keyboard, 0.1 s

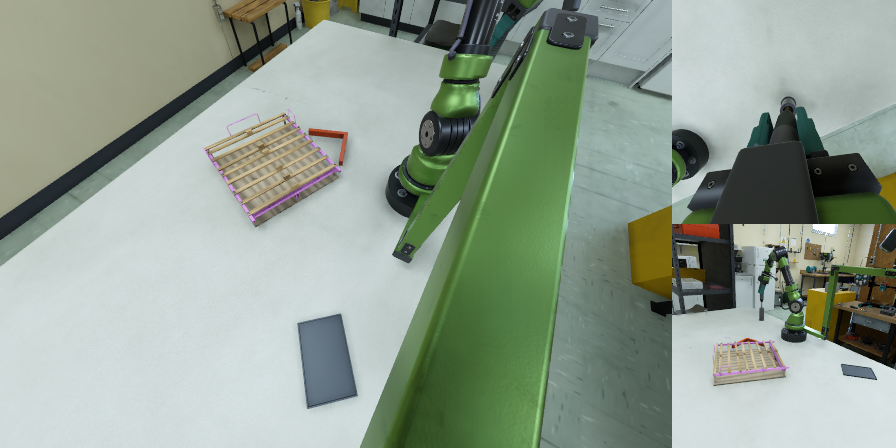R 434 300 738, -20 96 21, 73 0 68, 34. Camera 528, 0 88 47, 100 0 0

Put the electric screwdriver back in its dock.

> d1 f12 x34
